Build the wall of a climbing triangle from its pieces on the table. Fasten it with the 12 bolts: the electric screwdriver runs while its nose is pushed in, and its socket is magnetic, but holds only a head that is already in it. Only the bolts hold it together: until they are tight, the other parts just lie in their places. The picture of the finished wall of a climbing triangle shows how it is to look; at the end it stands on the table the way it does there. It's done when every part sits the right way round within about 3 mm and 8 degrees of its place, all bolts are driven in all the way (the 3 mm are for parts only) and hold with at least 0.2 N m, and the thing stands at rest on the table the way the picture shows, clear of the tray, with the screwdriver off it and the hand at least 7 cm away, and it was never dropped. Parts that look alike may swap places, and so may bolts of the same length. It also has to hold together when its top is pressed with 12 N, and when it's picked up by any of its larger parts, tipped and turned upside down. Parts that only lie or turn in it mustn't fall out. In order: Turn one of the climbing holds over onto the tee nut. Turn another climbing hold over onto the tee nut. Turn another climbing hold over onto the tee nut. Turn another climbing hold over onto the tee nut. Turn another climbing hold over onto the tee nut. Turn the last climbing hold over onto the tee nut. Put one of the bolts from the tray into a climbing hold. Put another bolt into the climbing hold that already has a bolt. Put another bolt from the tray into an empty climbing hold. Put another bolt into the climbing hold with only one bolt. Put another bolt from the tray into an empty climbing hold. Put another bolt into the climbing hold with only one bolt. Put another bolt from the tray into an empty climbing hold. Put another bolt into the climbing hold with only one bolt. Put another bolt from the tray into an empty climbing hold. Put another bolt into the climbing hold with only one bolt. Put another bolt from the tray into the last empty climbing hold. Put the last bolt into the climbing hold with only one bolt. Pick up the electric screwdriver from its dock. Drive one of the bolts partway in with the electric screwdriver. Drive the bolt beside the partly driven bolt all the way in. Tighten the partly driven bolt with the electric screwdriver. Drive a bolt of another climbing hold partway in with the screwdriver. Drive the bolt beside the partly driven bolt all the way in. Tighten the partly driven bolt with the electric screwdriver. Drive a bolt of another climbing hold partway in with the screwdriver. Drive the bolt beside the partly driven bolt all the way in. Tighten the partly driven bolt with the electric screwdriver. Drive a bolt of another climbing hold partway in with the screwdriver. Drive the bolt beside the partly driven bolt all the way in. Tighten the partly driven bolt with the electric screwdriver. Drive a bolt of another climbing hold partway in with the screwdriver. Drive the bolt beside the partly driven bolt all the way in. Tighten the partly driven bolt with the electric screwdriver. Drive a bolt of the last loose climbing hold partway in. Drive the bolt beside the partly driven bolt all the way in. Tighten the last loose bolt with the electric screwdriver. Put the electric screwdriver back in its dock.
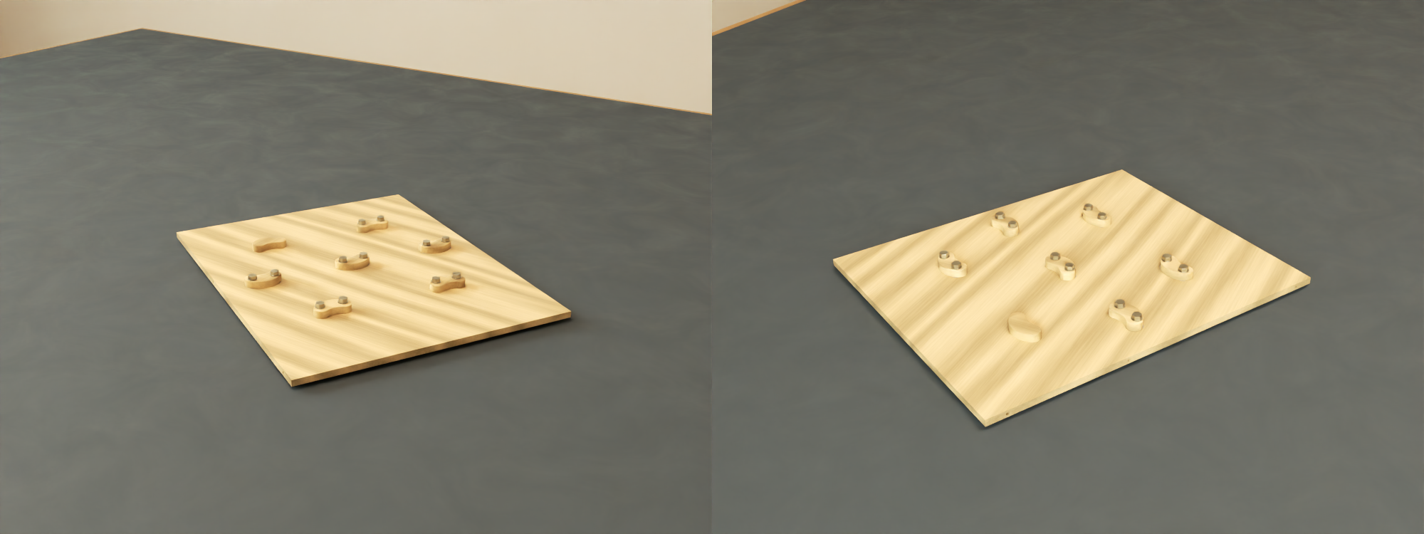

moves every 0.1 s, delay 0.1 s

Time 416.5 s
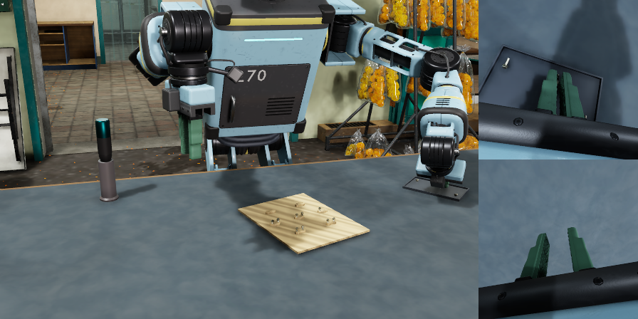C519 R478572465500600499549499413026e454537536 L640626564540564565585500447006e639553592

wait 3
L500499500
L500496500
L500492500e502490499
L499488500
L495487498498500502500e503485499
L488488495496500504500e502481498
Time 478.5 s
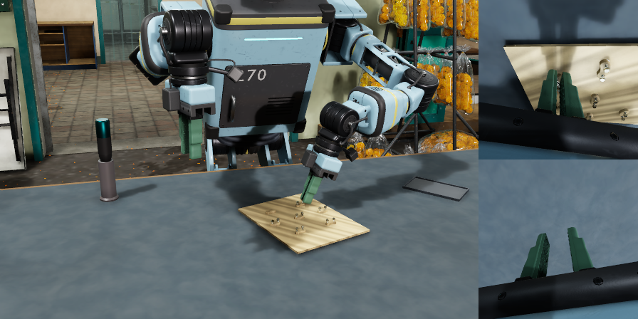C519 R478572465500600499549499413026e454537536 L542625532466594494523502403006e621565583

hold
hold
hold
hold
hold
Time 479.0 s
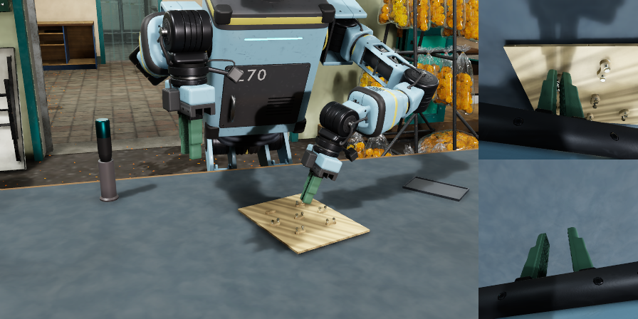C519 R478572465500600499549499413026e454537536 L542625533466594494523502403006e621565583

hold
hold
hold
hold
hold
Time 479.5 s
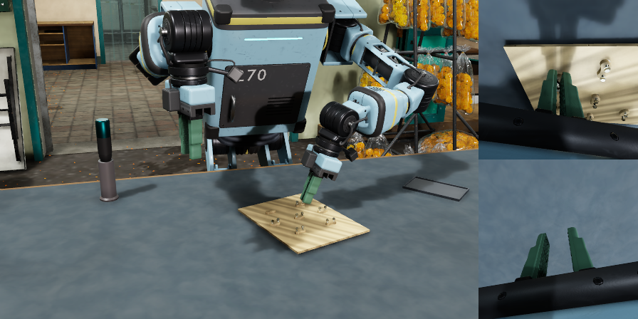C519 R478572465500600499549499413026e454537536 L542625533466594494523502403006e621565583

hold
hold
hold
hold
hold
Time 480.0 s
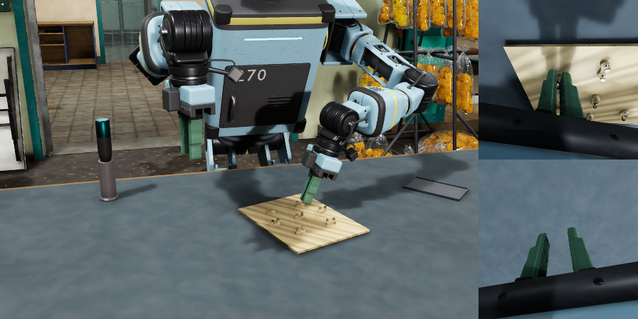C519 R478572465500600499549499413026e454537536 L542625533466594494523502403006e621565583

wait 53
R500500501500500500536 L500500500500500500506
R498500503500501500500
R495500506500503500500
R488499514500507500500 L500497500
R481499523500511500500e462518507 L500493500
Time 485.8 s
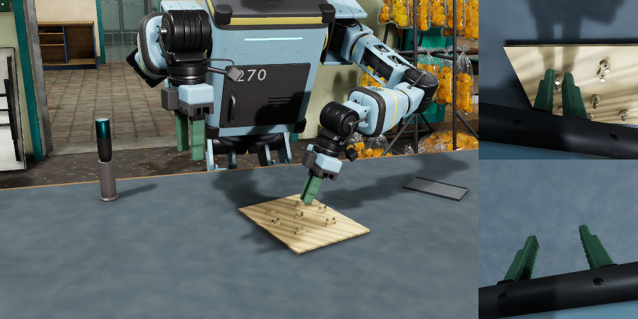C519 R477572467500600498546499411062e448541537 L542625533466594494523502403012e621565583

R475499532500515499500e449515512 L500489500
R472500538501517499500e443509517 L499489501499501500488
R469500541501518500500e441501521 L500490499496505500500
R468500542501519500500e443494525 L500493497492509499500
R468500541502519499500e446487528 L500495495487515498500
